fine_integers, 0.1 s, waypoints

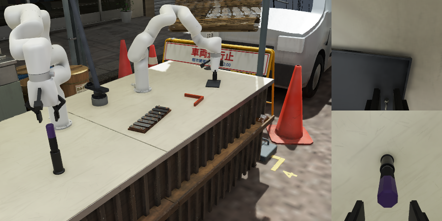R 435 -587 257, 0 0 -100, -68 -73 0, 54. L 380 756 39, 0 0 -100, -53 85 0, 15. Camera 1492 -1143 757, -58 70 -41, 78 63 -3
43508,-58701,25722,-29214,11468,30,5363,38034,75612,3937,8667,-30194,50,1501

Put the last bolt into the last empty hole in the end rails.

43481,-58722,25779,-29323,11301,-12,5362,38042,75551,3955,9177,-30040,42,1503
